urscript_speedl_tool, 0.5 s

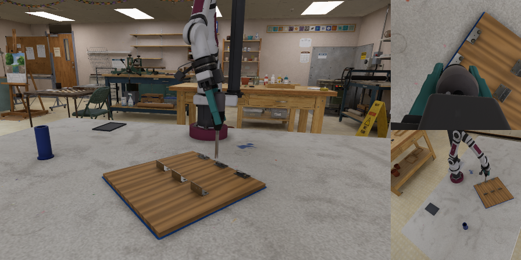R 73 142 670, 30 95 -12, -37 0 -93, 38. Camera 295, 0 26 97, 100 -2 0

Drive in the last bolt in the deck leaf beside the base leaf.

speedl(in_tool([-0.006, 0.003, 0.017, 0.00, 0.00, 0.00]), a=5)
rq_move(166)
